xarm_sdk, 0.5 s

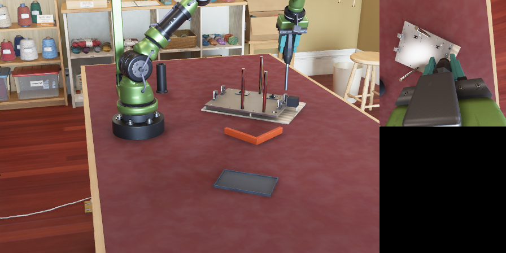R 543 88 221, 4 38 -92, 100 -9 0, 37. Camera -162 -1522 617, 20 91 -37, 98 -22 -1
arm.set_servo_cartesian([543.1, 87.6, 220.9, 179.7, -22.5, 84.8])
arm.set_gripper_position(333)

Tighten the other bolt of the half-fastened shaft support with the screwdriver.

arm.set_servo_cartesian([550.4, 102.1, 216.9, 179.9, -22.5, 98.7])
arm.set_gripper_position(185)
